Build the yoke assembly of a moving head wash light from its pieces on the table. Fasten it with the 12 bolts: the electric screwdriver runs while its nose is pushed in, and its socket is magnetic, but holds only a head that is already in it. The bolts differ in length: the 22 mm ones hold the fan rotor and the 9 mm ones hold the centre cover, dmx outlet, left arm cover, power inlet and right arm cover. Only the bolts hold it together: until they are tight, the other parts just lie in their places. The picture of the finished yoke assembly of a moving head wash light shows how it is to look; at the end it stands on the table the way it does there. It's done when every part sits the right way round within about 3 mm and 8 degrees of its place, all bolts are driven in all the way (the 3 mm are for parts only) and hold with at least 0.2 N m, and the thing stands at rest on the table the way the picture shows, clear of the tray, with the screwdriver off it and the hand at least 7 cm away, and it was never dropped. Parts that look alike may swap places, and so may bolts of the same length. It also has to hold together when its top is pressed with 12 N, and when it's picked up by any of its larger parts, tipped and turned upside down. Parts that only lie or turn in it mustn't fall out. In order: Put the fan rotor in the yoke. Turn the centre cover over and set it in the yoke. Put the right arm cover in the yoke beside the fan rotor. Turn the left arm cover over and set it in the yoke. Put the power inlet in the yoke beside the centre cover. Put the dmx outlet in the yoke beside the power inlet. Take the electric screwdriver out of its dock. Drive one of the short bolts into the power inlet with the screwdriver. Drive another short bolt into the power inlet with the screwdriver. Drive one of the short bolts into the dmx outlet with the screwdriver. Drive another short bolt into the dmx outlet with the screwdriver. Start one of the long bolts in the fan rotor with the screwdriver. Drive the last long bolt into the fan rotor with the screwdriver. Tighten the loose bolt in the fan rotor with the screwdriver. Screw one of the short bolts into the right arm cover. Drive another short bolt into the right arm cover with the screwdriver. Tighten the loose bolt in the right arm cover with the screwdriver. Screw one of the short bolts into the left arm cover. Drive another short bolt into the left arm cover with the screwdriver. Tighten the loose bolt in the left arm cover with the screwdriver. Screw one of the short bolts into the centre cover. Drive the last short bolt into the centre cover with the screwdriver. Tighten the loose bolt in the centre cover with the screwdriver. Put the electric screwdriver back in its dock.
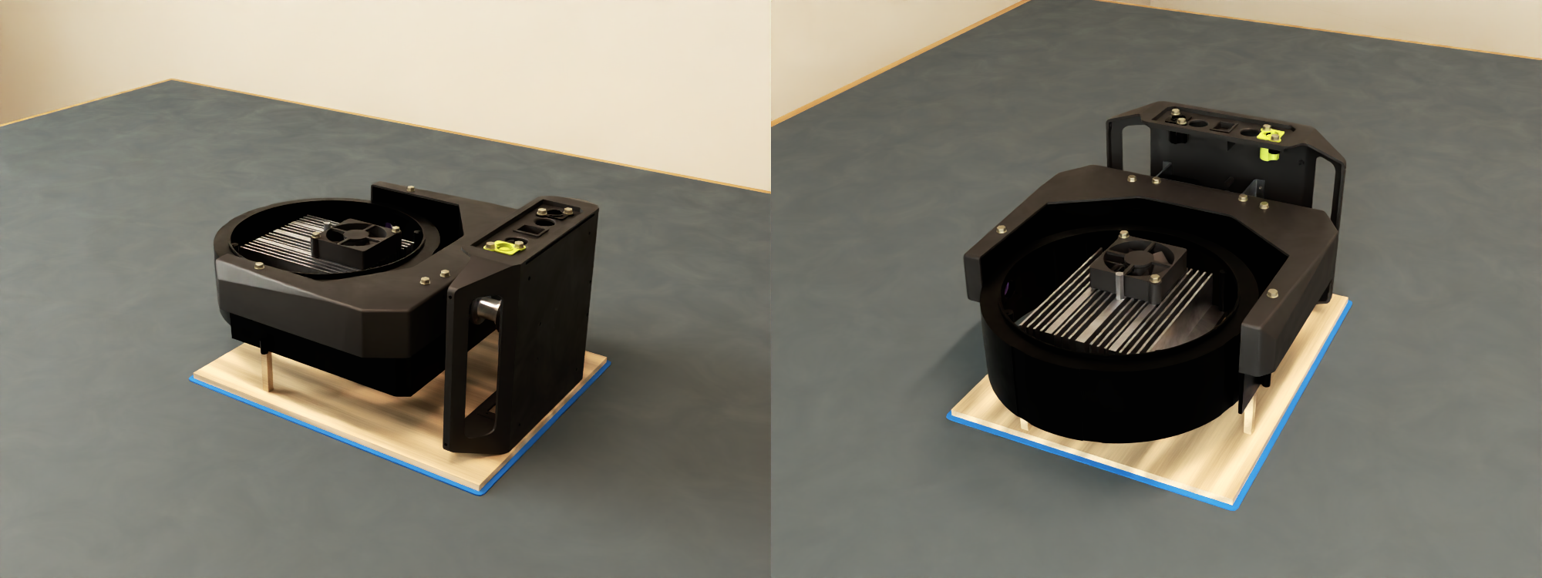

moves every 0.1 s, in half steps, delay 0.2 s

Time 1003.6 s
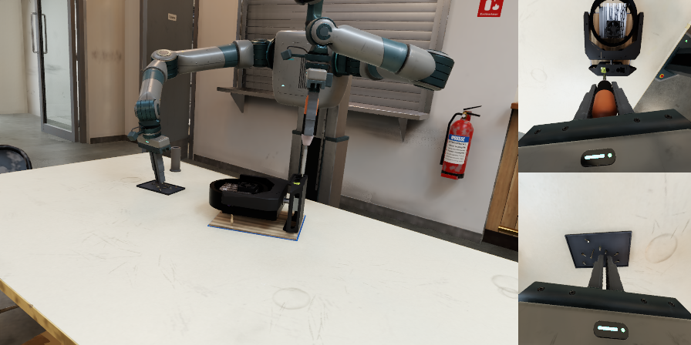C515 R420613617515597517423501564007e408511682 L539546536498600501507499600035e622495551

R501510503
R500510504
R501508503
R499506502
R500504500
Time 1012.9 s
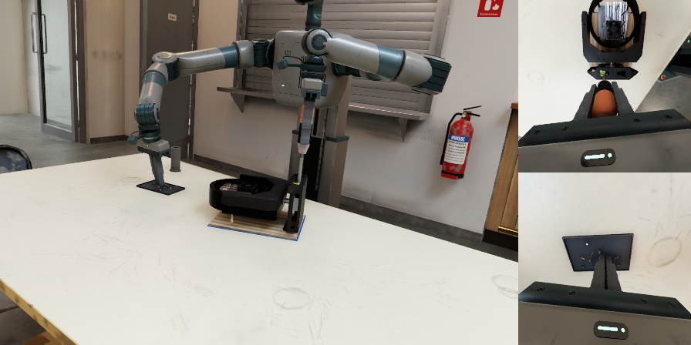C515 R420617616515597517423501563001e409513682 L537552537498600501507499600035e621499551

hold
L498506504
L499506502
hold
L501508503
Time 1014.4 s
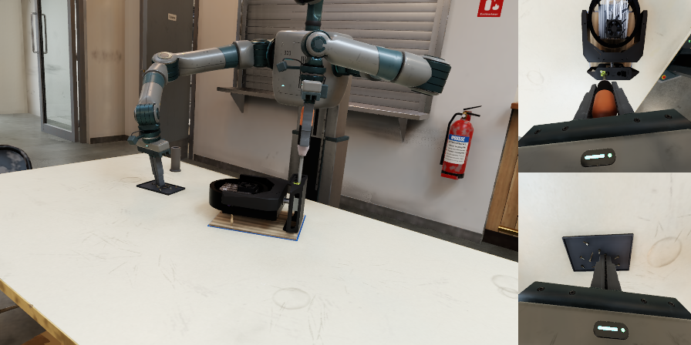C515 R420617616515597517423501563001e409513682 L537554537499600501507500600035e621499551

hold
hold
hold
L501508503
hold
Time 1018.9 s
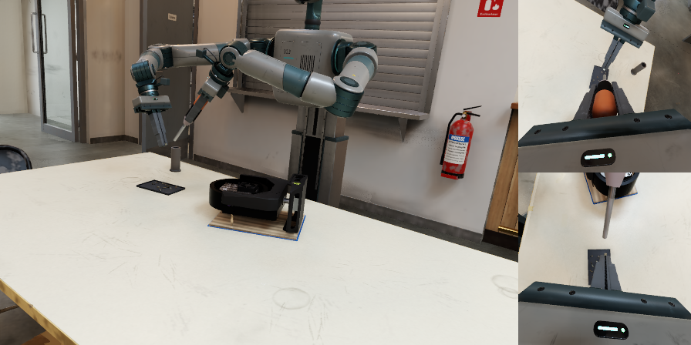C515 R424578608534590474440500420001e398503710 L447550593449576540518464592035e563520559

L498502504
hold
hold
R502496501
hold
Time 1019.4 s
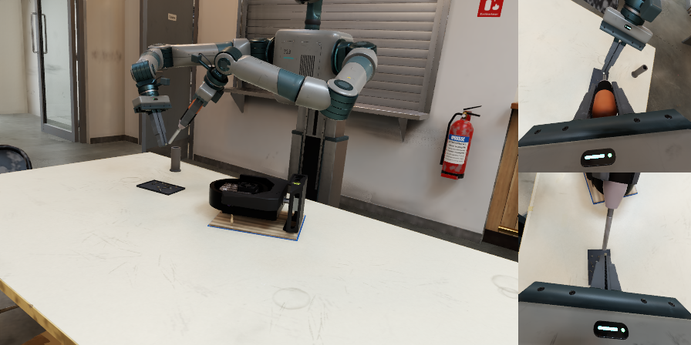C515 R424578608534590474440500420001e398503710 L444553594448576540518464592035e561522560

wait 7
L500496500
L496496500
L491496500
L491496500
hold
R504496502
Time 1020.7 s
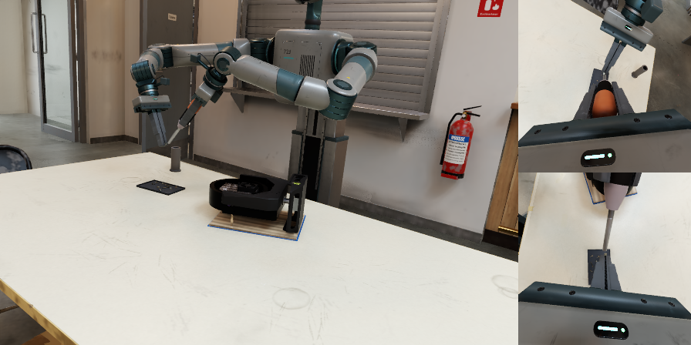C515 R424578608534590474440500420001e398503710 L443553594448576540518464592035e560521560

hold
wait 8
L502496501
hold
L501496503
L501498503
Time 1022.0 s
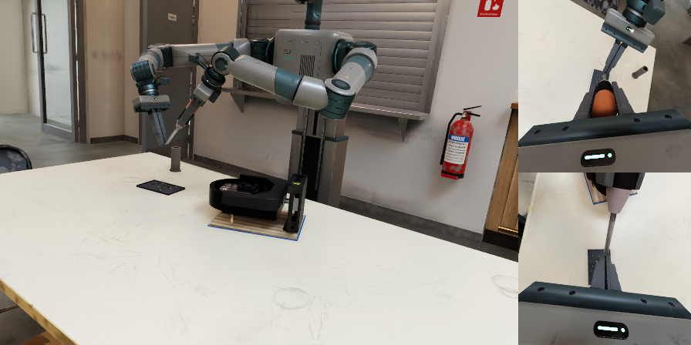C515 R424578608534590474440500420001e398503710 L442553594448576540518464592035e559521561

L501500503
L500500504
L498500504
hold
L500496500
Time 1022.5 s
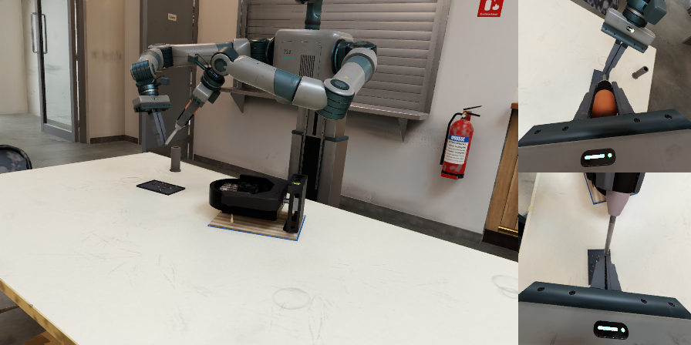C515 R424578608534590474440500420001e398503710 L441553594448576540518464592035e559522561

hold
L503498499
L504498502497502503500
L505500504492510507500
L503500503483522512500
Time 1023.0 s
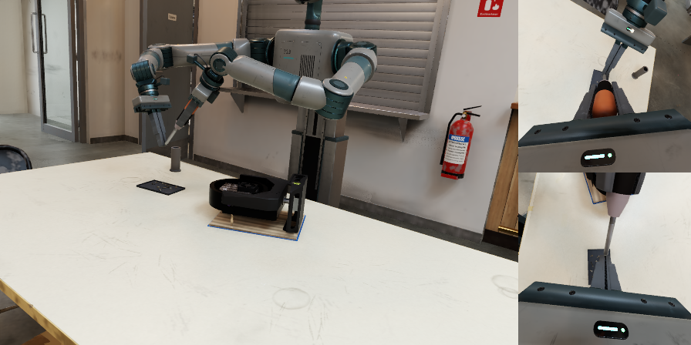C515 R424578608534590474440500420001e398503710 L441553594449576540518464591035e559522561

L501500503472542523500
L502498501460560530500
L503496499450576539500
L503494499443584544500
L503496499442590546500
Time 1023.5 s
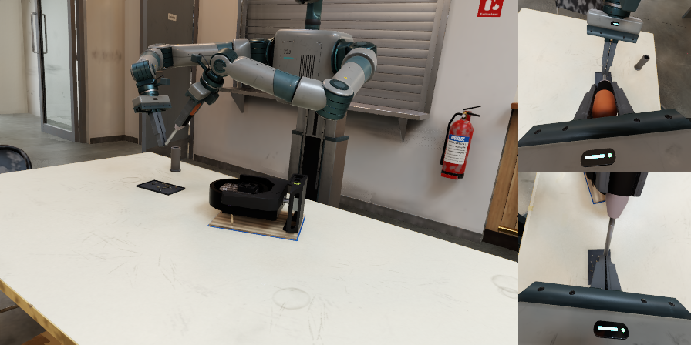C515 R424578608534590474440500420001e398503710 L441554594449576540551489585035e559522561

L502496501442590546500
L500496500445584543500
L501496503450574539500
L502496501459560532500
L502496501470544523500
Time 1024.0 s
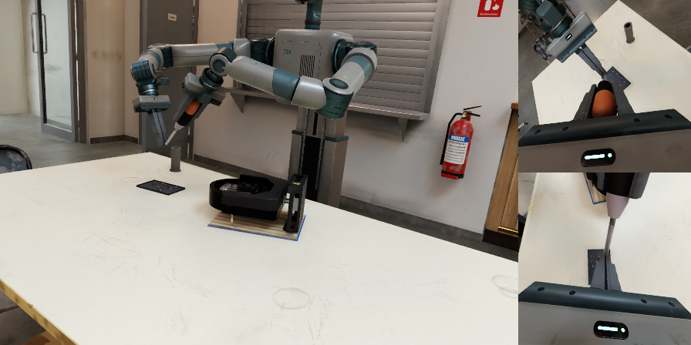C515 R424578608534590474440500420001e398503710 L441554594449576541586539534035e558521561

L502496501483526514500
hold
hold
hold
hold
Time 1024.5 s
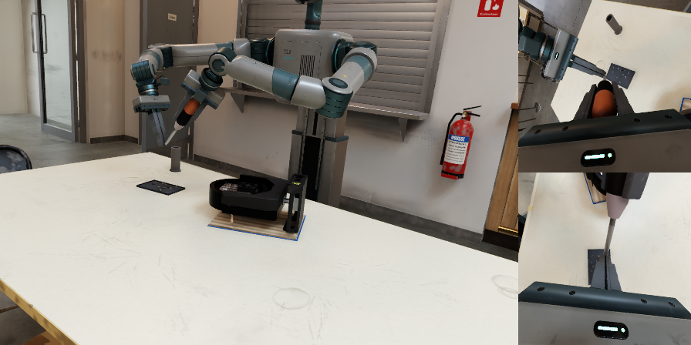C515 R424578608534590474440500420001e398503710 L441554594450576541586551511035e558521561

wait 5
R504498500500500500514
R504498500500500500507
hold
L504496500
hold
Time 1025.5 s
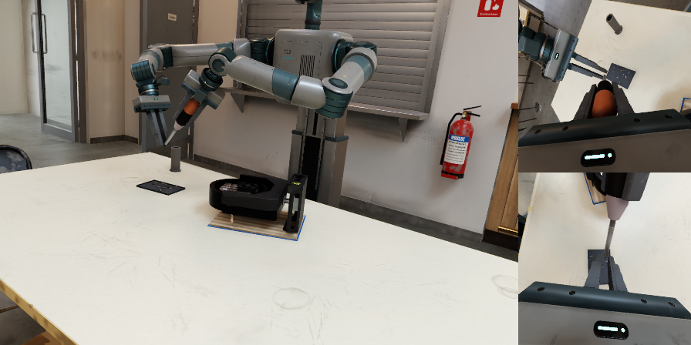C515 R424578608534590474440500420007e398503710 L441554594449576540585551511035e558521561

R501494503
R500490504
R498488505
R499488506
R500490504
hold
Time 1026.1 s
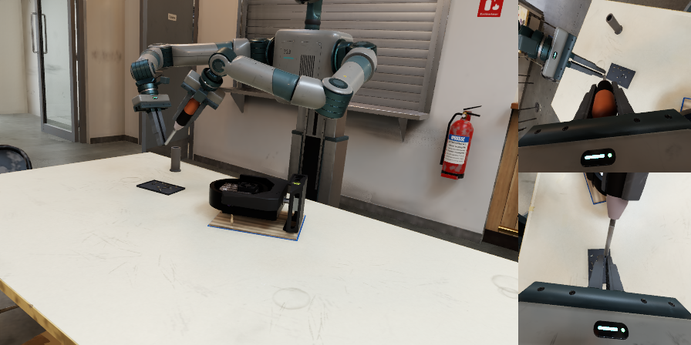C515 R423577608534590474440500420007e398502710 L441554594449576540585551511035e558521561

hold
hold
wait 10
R504500502502502501505 L507492499
R502504501504506500500 L513484495
R502512501509516500500 L525478489501498498500
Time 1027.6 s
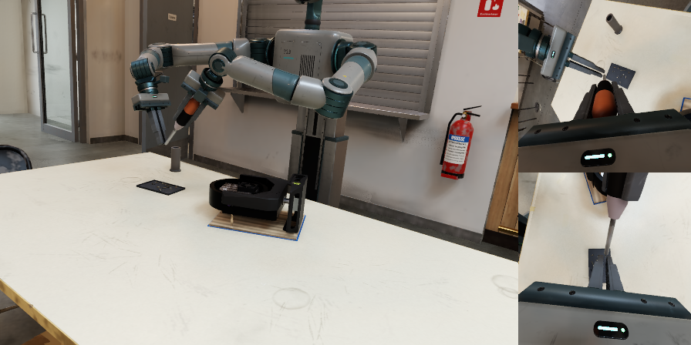C515 R423576608534590474440500420007e398502711 L441554594449576540585551511035e558521561

R500522500516530499500 L539478482502490495500
R499532502521542497500 L558482474504482486500
R498544504529554494500 L584486466504470477500
R499550506534560493500 L605488458505462469500
R499552508536564494500 L621492452507456466500
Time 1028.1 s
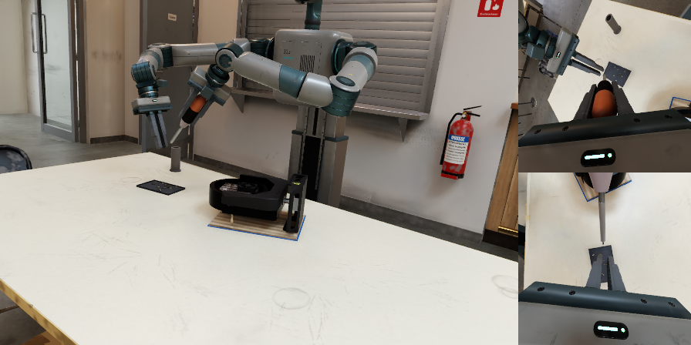C515 R422582609531592478424510436012e399503707 L449551590451579537587545520035e565518558

R499550508535566496500 L627494448508452464500
R499550508534566498500 L630494447508450464500
R499552508533566500500e514510456 L628492451506448463500
R499552508533568500500 L628492451506448463500
R498552505532568501500 L628492451505448465500
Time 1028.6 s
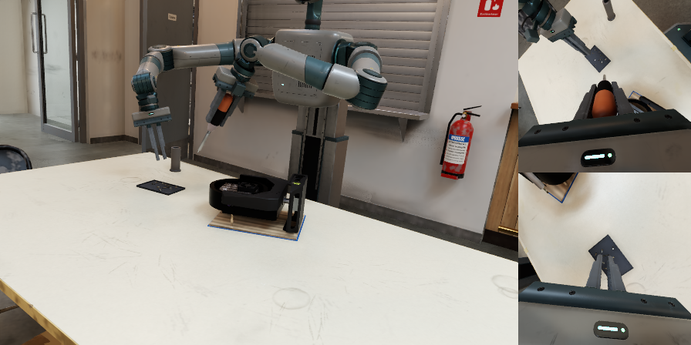C515 R422593610527596489405525483012e401505700 L475550579462589526583521551035e582511552

R498550504531568503500 L629492449502446466500
R499550502531566505500 L629492449499446469500
R498548504529562504500 L630490447498444471500
R499544508524556504500 L630492447497444472500
R499536508521548503500 L630490445495442472500
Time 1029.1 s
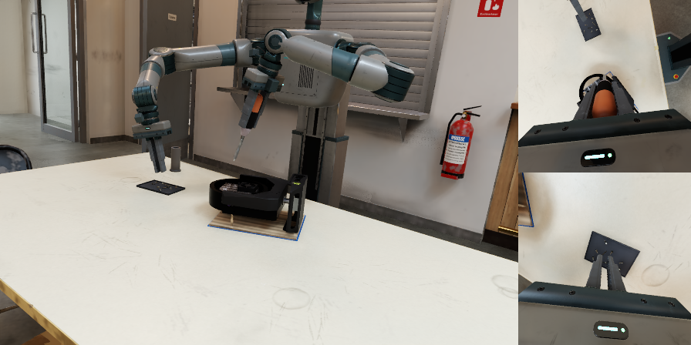C515 R421603610523597498408522531012e403508693 L498549570474595515563504578035e596505549

R499528506516538503500 L630488447493444473500
R499518502512526503500 L624484453492448474500
R499510502507516503500 L613484459495454478500
R499504502504508502500 L596484467496460480500
L577486476496468485500
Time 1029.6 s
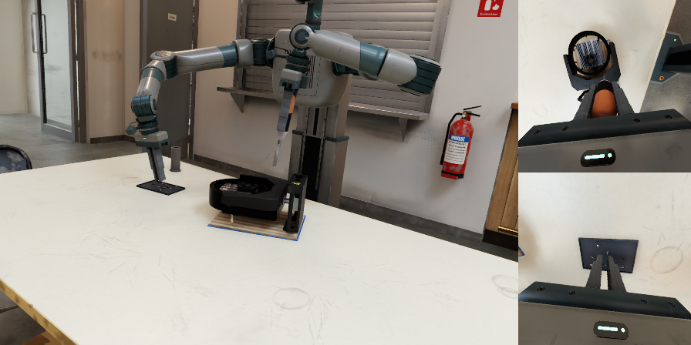C515 R421611611521598505422514561012e407511686 L527547557491599503525499597035e616499550

L556490484497476488500
L535492490497486492500
L517494497
hold
hold
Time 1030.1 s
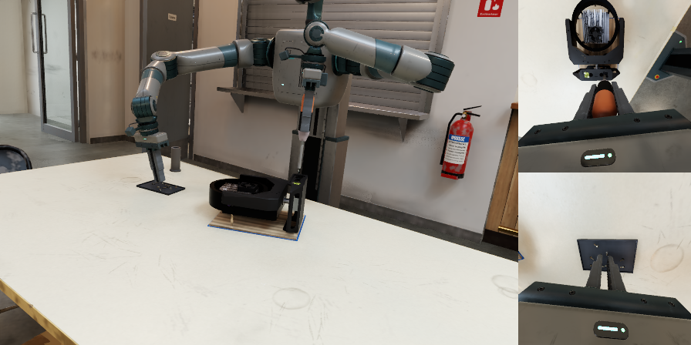C515 R421611611521598506422513562012e407511686 L539546553498600500508500600035e623497551

L501496503
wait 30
R501502503
R500508504500502500500
R502512505
R501514507
R500512504
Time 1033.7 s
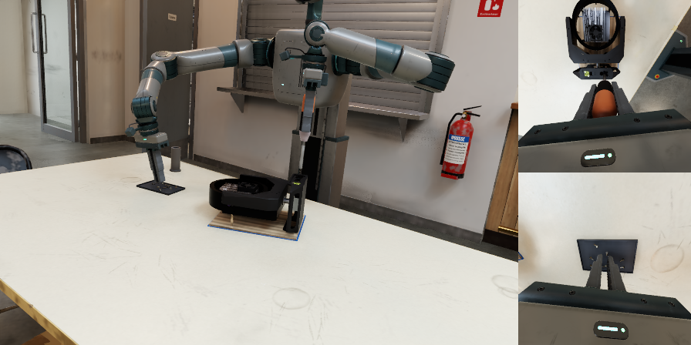C515 R421612611521598506423513562012e407512686 L539546553499600500508500600035e623497551

R500512504
R499512502
R499512502
R499510502
R499508502
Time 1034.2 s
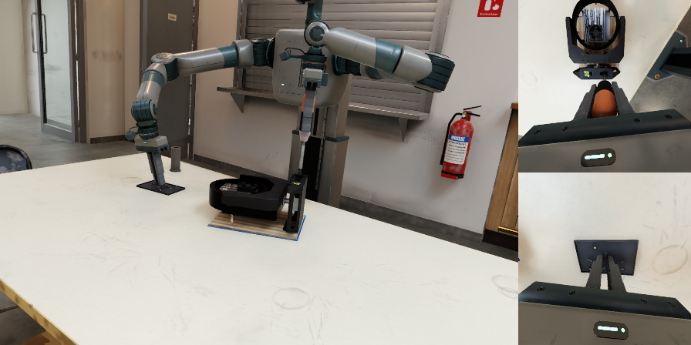C515 R421615612521598506423513562012e408514686 L539546553499600500508500600035e623497551

hold
hold
R500500504
R500500504499502502495
hold
hold
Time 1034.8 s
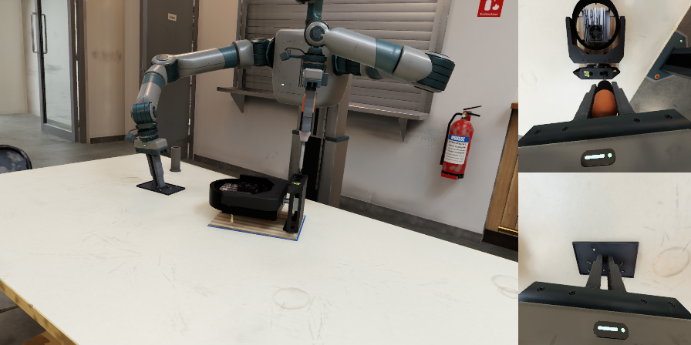C515 R421616612521598506423513562012e408515686 L539546553499600500508500600035e623497551

hold
R504500502501498498497
hold
R502498501
R500496504498500499507
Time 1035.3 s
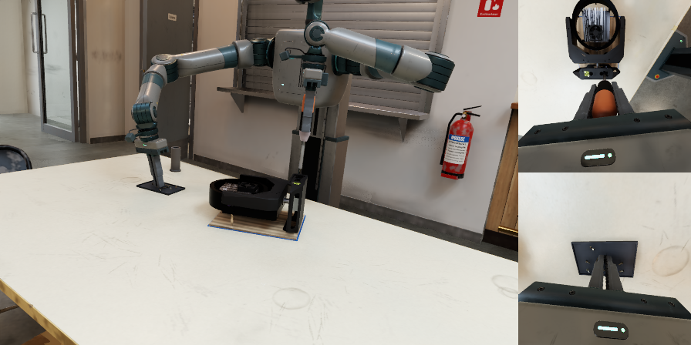C515 R420616612521598506423513563006e408515686 L539546553499600500508500600035e623497551

R498496505
R494496508
R492496507
R492496507
R494496508500500500514
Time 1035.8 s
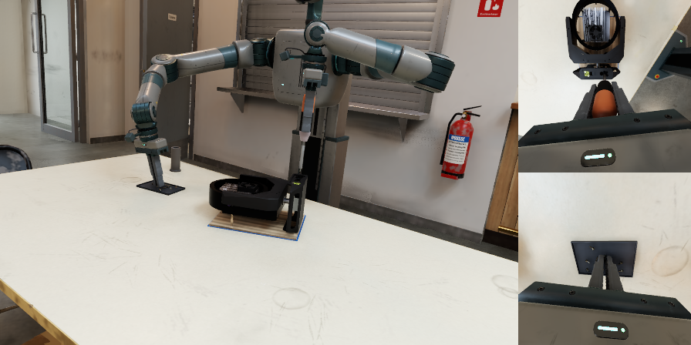C515 R420616612521598505423513562006e407514687 L539546553499600500508500600035e623497551

R498498505500500500504
hold
R501498503
hold
hold
